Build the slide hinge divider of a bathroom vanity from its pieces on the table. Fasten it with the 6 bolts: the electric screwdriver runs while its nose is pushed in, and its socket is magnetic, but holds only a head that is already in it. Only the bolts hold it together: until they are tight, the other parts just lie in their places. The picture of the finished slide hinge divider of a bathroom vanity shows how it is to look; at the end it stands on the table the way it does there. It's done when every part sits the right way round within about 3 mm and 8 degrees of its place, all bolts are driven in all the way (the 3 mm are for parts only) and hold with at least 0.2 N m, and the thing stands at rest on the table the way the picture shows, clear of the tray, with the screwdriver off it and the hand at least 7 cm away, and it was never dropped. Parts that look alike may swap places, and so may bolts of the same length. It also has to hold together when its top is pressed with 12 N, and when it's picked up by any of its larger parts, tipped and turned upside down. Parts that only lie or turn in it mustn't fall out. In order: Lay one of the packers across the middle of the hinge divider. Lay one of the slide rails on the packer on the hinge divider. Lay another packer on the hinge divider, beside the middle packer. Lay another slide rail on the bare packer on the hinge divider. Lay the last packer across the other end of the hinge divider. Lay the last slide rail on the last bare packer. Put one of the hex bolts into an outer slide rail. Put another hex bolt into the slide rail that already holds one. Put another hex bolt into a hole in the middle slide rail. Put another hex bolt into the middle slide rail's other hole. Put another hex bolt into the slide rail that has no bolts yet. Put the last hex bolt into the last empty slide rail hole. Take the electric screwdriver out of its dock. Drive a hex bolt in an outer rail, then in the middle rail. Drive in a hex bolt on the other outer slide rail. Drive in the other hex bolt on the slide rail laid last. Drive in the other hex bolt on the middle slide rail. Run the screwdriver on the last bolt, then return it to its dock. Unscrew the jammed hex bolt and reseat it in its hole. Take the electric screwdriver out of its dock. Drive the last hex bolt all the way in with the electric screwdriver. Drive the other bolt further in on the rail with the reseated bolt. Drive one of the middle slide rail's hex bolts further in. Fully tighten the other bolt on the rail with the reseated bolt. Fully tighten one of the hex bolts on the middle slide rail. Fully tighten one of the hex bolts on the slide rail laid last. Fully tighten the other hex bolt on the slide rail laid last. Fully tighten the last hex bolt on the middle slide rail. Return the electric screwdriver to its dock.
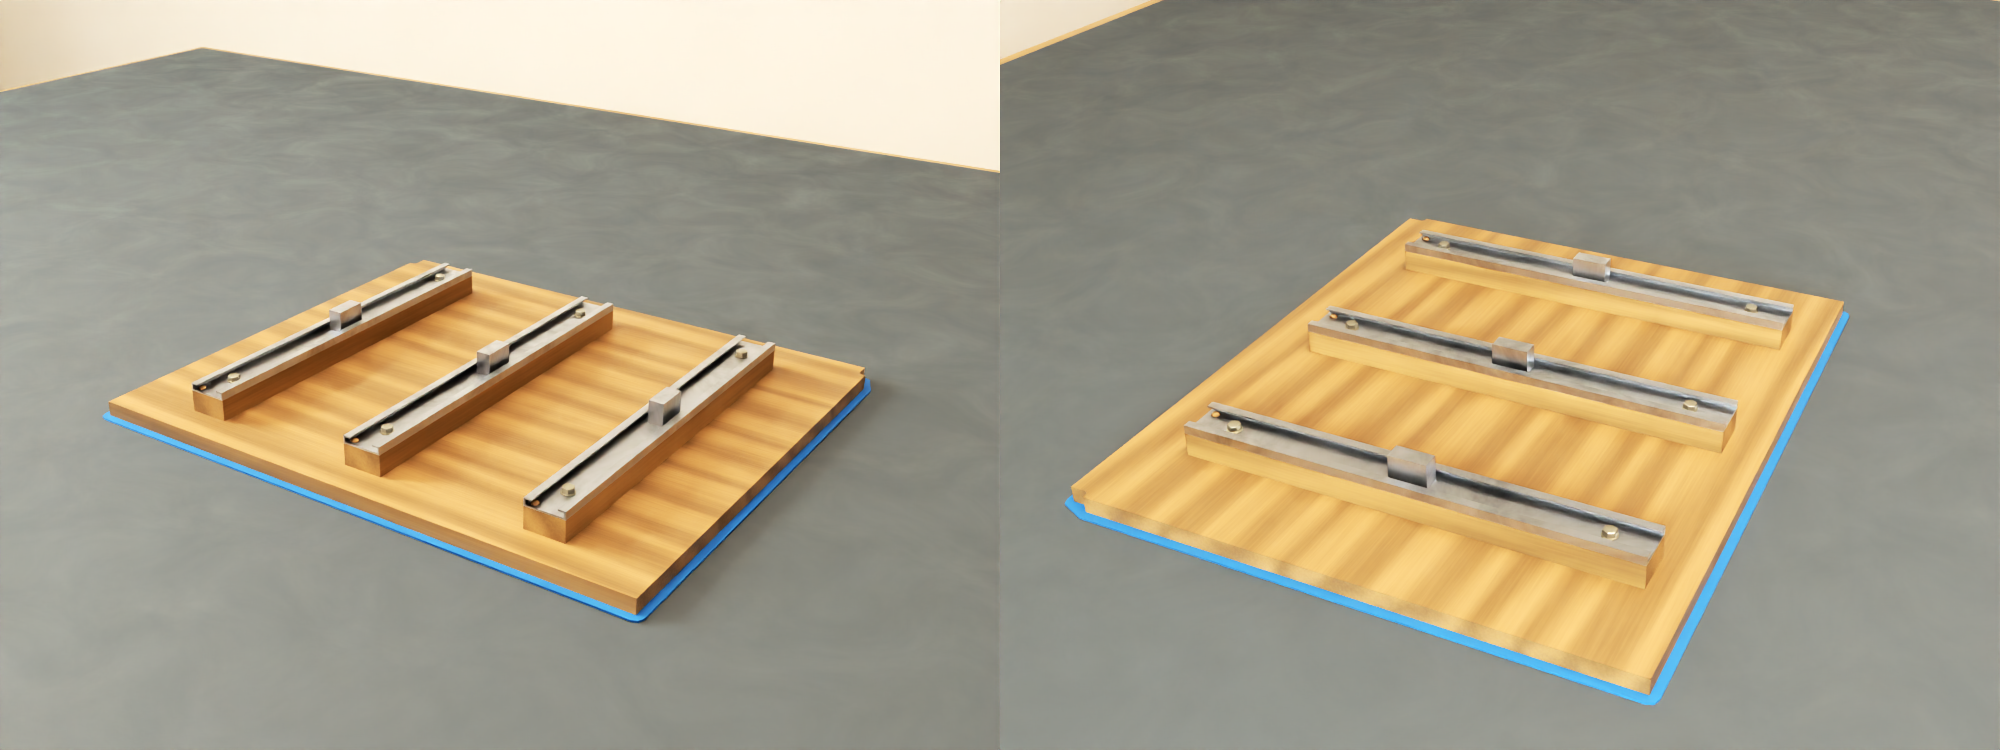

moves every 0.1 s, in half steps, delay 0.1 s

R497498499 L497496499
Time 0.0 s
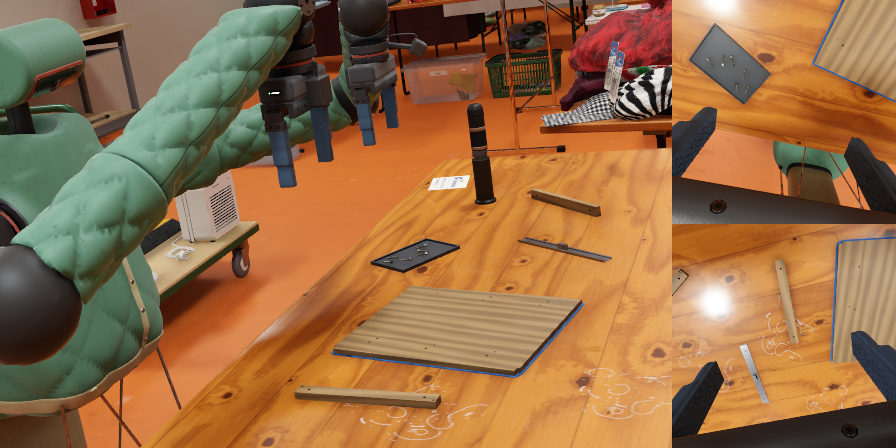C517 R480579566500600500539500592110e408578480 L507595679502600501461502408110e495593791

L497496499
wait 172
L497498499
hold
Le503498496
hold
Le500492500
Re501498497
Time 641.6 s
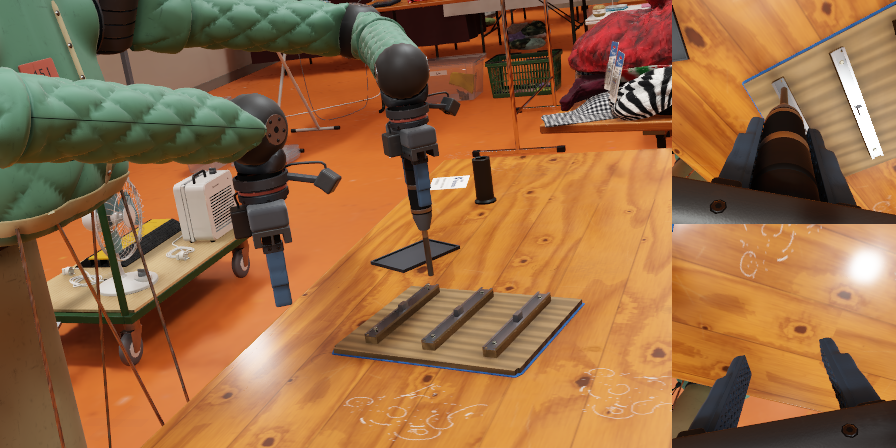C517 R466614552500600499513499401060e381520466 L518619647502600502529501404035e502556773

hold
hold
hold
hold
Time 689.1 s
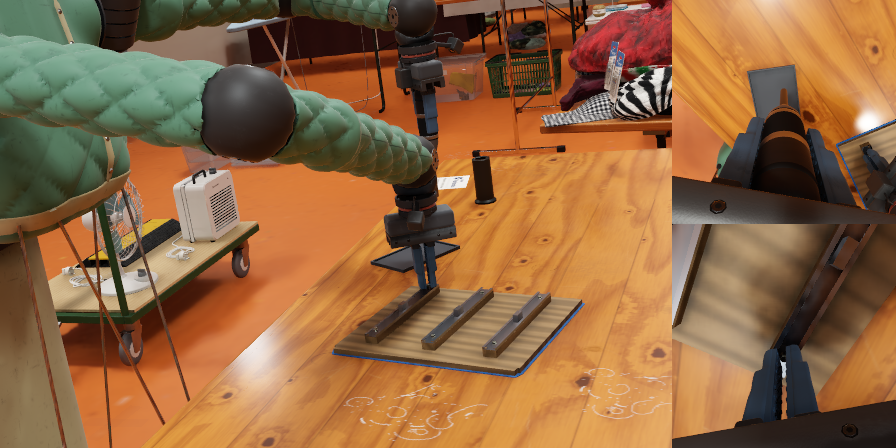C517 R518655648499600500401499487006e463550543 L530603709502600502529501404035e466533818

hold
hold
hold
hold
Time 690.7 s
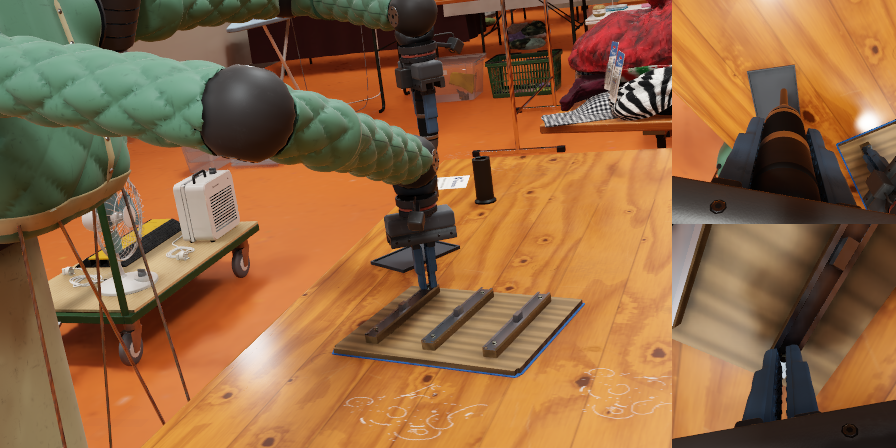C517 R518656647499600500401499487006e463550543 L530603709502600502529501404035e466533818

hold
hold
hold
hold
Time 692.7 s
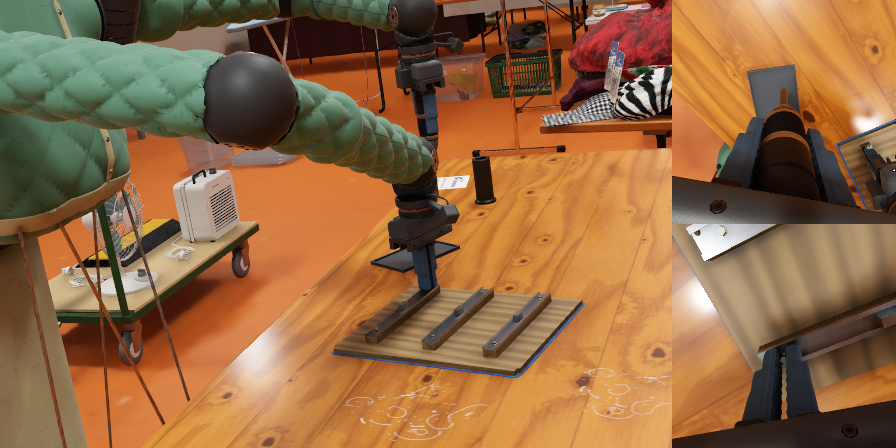C517 R518656648499600500432500427006e464547544 L530603709502600502529501404035e466533818

hold
hold
hold
hold
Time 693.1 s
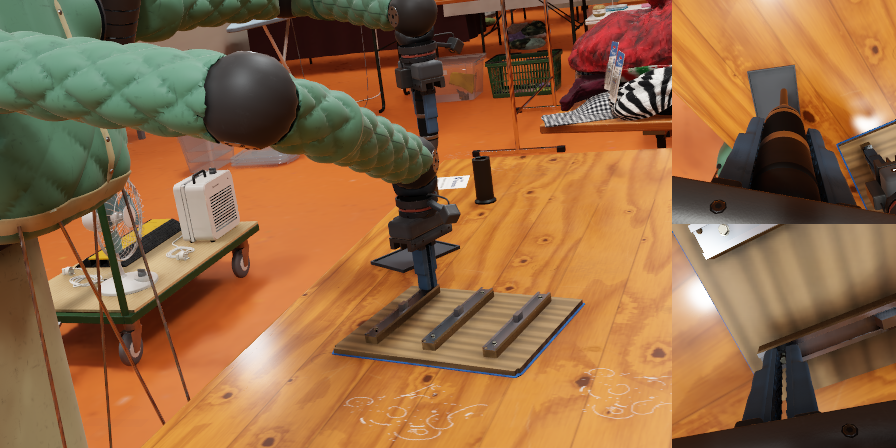C517 R518656648499600500432499426006e464547544 L530603709502600502529501404035e466533818

hold
hold
hold
hold
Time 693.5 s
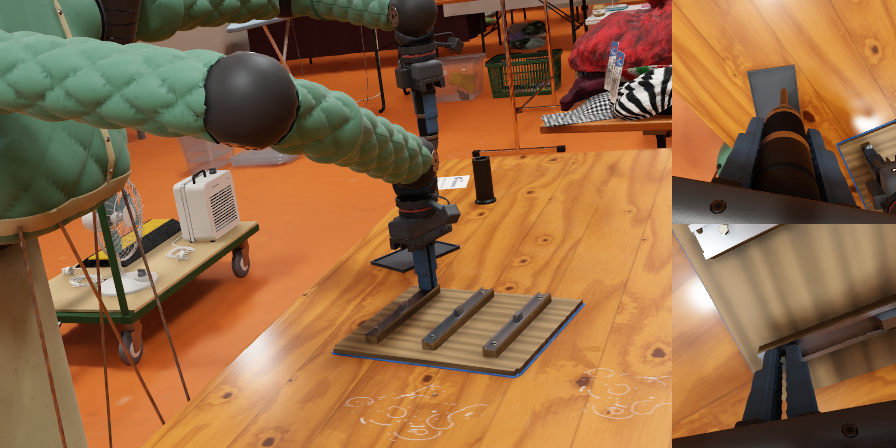C517 R518656648499600500432499426006e464547544 L530603709502600502529501404035e466533818

hold
hold
hold
hold
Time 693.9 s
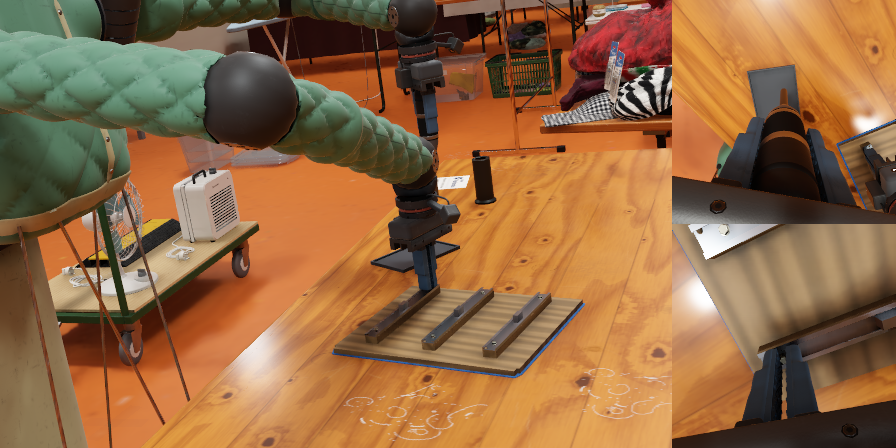C517 R518656648499600500432499426006e464547544 L530603709502600502529501404035e466533818

hold
hold
hold
hold
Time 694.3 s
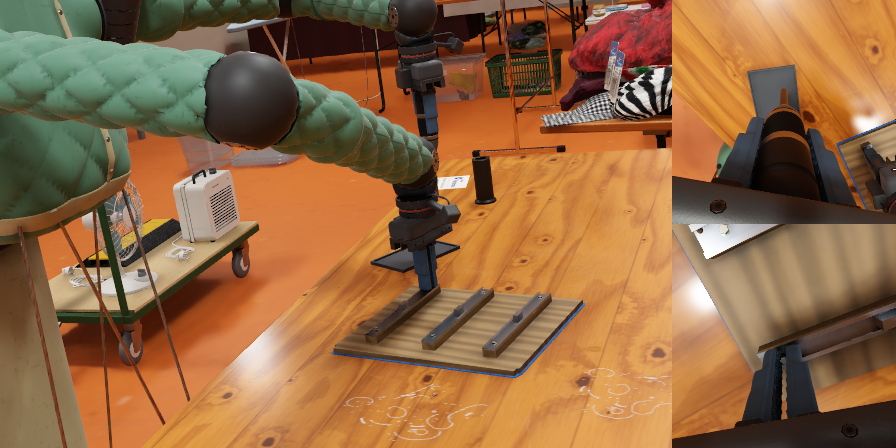C517 R518656648499600500432500426006e464547544 L530603709502600502529501404035e466533818

hold
hold
hold
hold
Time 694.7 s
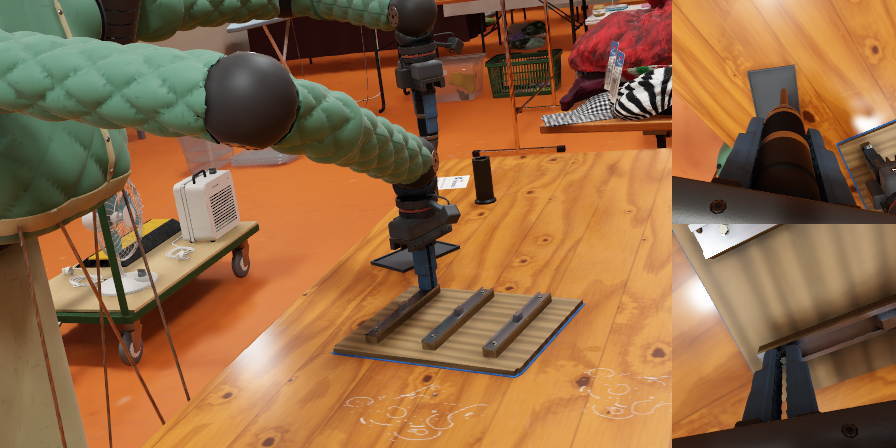C517 R518656648499600500432499426006e464547544 L530603709502600502529501404035e466533818

hold
hold
hold
hold
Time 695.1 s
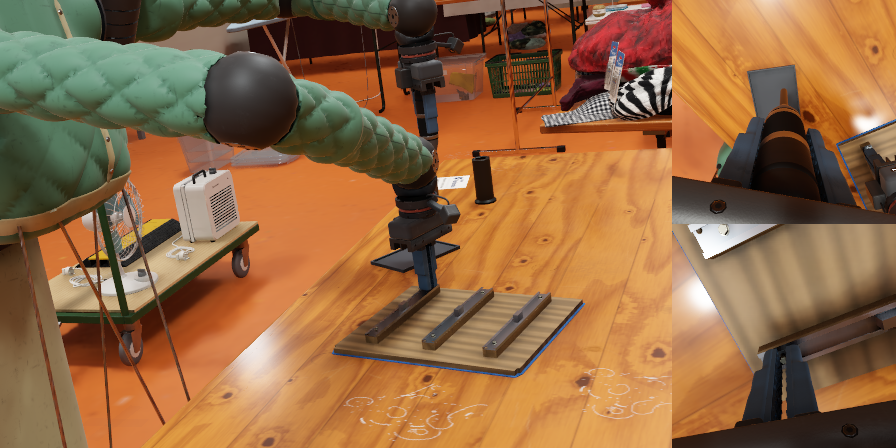C517 R518656648499600500432499426006e464547544 L530603709502600502529501404035e466533818

hold
hold
hold
hold
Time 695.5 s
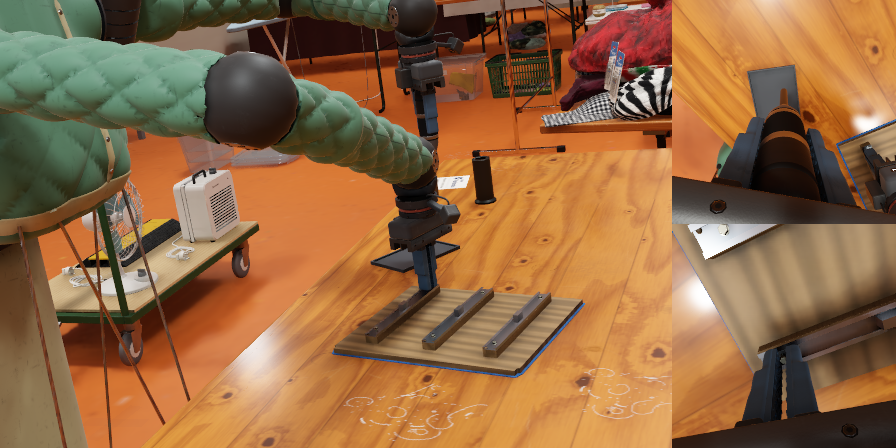C517 R518656648500600500432500426006e464547544 L530603709502600502529501404035e466533818

hold
hold
hold
hold
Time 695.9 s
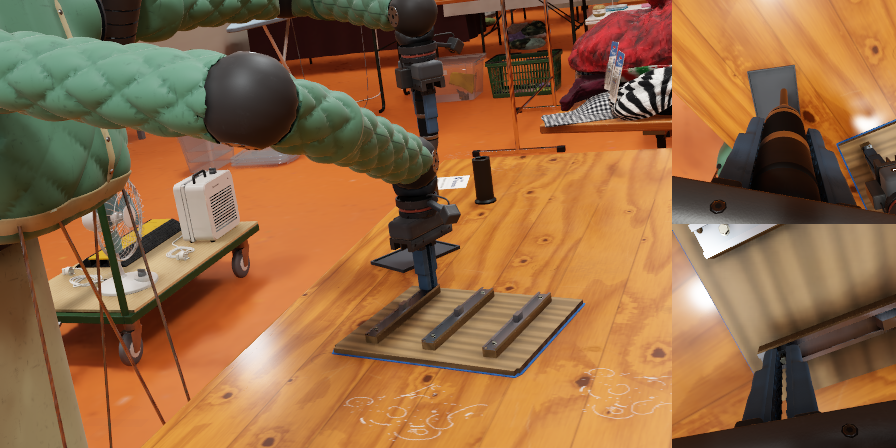C517 R518656648499600500432500426006e464547544 L530603709502600502529501404035e466533818

hold
hold
hold
hold
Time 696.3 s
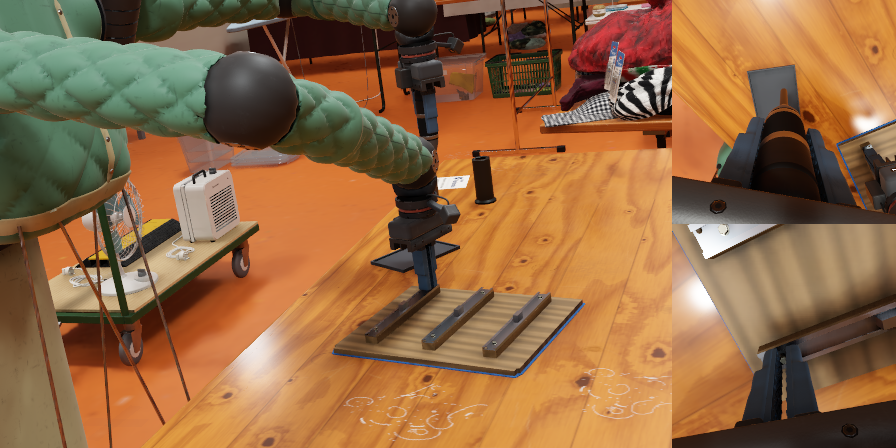C517 R518656648499600500432499426006e464547544 L530603709502600502529501404035e466533818

hold
hold
hold
hold
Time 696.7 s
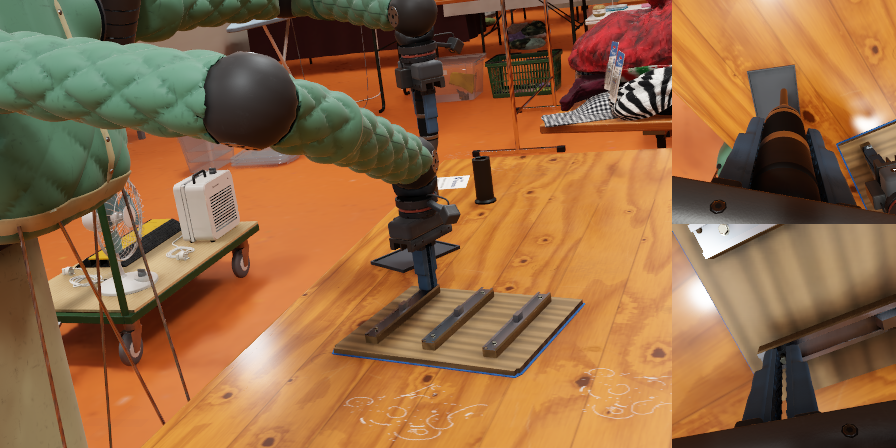C517 R518656648499600500432499426006e464547544 L530603709502600502529501404035e466533818

hold
hold
hold
hold
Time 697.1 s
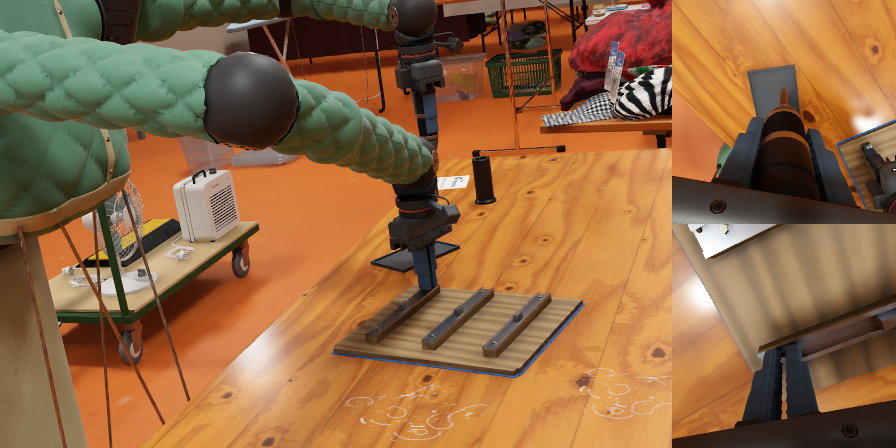C517 R518656648499600500432500426006e464547544 L530603709502600502529501404035e466533818

hold
hold
hold
hold
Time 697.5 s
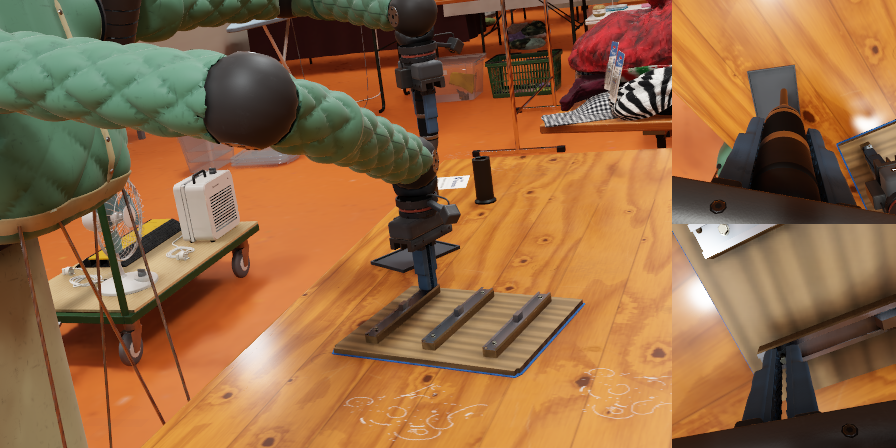C517 R518656648499600500432499426006e464547544 L530603709502600502529501404035e466533818

hold
hold
hold
hold
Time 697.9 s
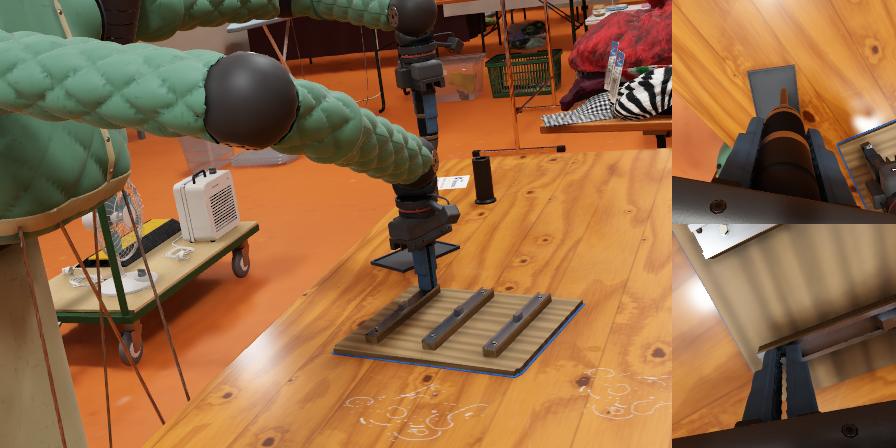C517 R518656648499600500432499426006e464547544 L530603709502600502529501404035e466533818

hold
hold
hold
hold
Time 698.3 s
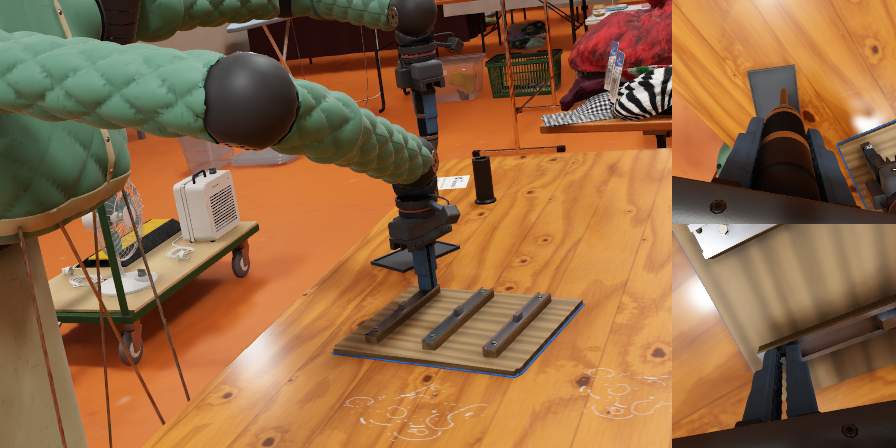C517 R518656648499600500432500426006e464547544 L530603709502600502529501404035e466533818

hold
hold
hold
hold
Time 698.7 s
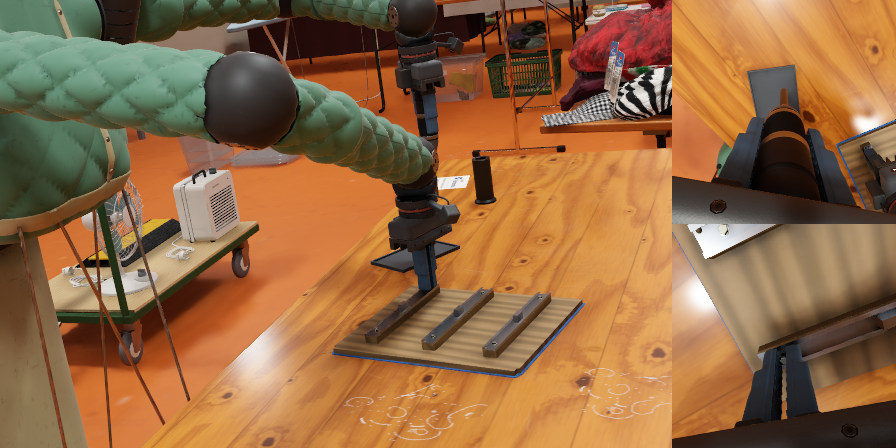C517 R518656648499600500432499426006e464547544 L530603709502600502529501404035e466533818

hold
hold
hold
R497494499500500500515
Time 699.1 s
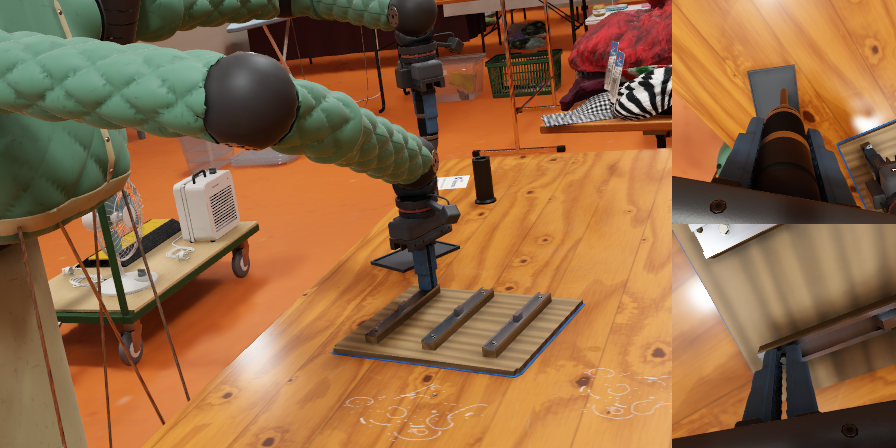C517 R518656648499600500432499426006e464547544 L530603709502600502529501404035e466533818

R497494499500500500512
hold
hold
hold
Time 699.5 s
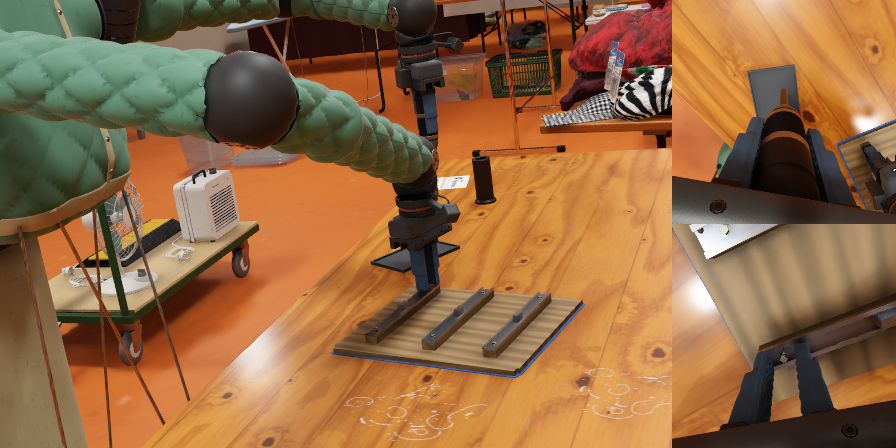C517 R518655648499600500432499426018e464547544 L530603709502600502529501404035e466533818

R497498499
hold
hold
hold
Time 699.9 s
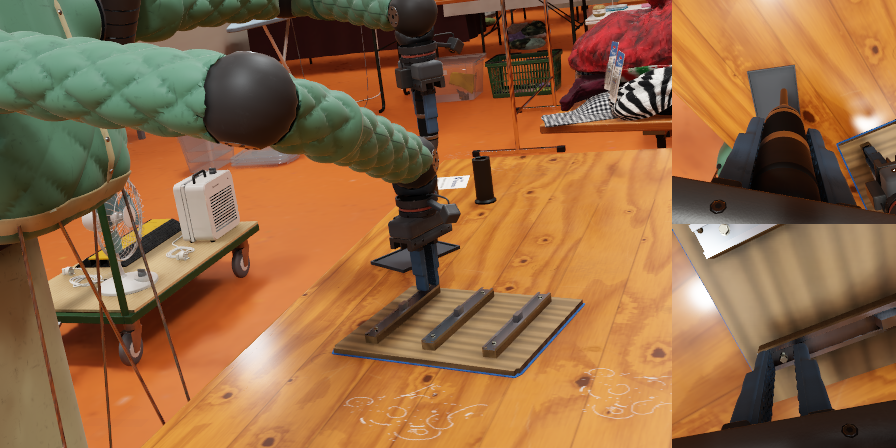C517 R518656648499600500432499426018e464547544 L530603709502600502529501404035e466533818

hold
hold
hold
hold
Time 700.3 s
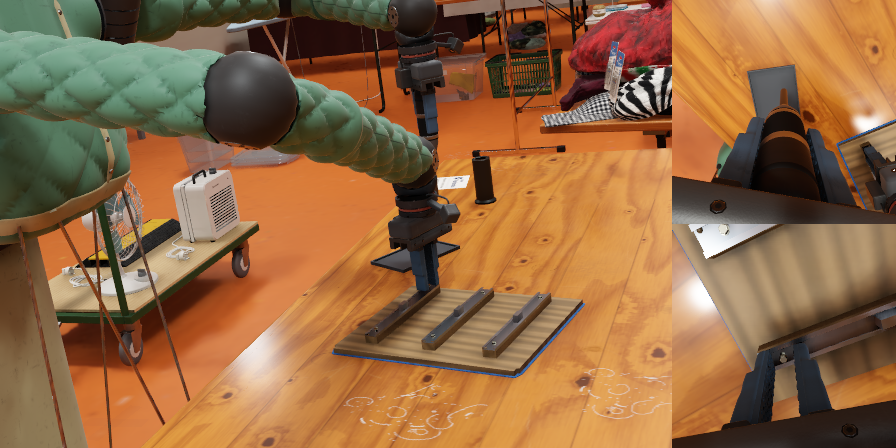C517 R518656648499600500432499426018e464547544 L530603709502600502529501404035e466533818

hold
hold
hold
hold
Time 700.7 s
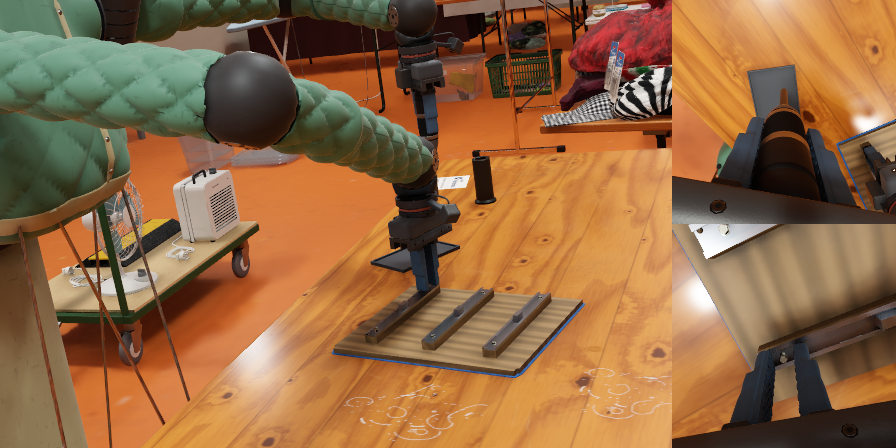C517 R518656648499600500432499426018e464547544 L530603709502600502529501404035e466533818

hold
hold
hold
hold
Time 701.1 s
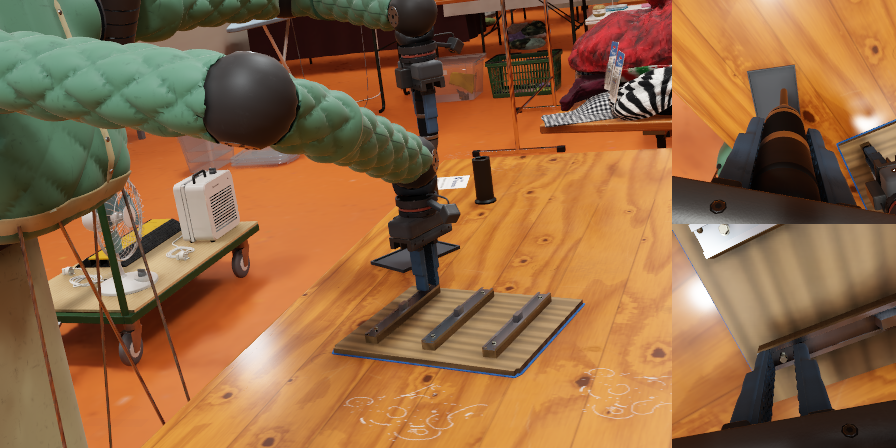C517 R518656648499600500432499426018e464547544 L530603709502600502529501404035e466533818

hold
hold
hold
hold
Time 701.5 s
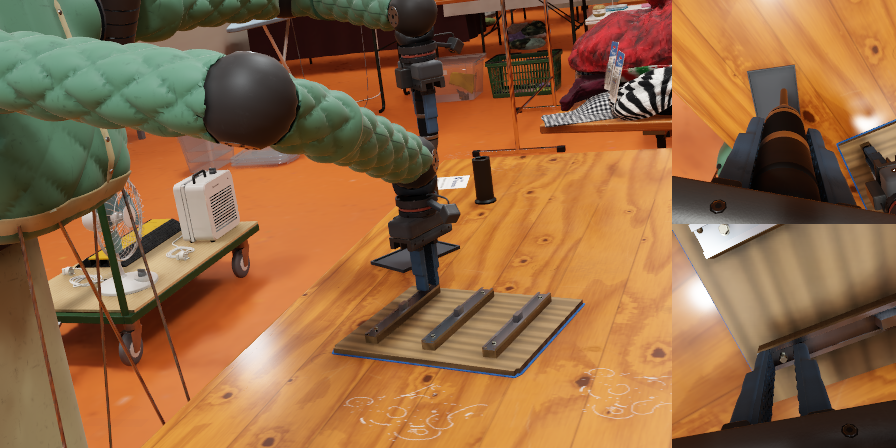C517 R518656648499600500432499426018e464547544 L530603709502600502529501404035e466533818

hold
hold
hold
hold
